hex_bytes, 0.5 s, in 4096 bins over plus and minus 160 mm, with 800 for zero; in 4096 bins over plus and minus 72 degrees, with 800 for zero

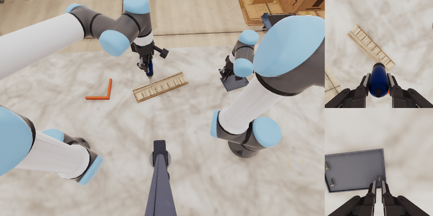R 369 803 563, 0 100 0, -98 0 -21, 10. L -64 605 486, 5 100 0, -34 1 -94, 36. Camera 841, 0 91 41, 100 0 0

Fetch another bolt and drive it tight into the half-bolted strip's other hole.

80E7F7855800800800E1F7F57FC83C800800800B0A
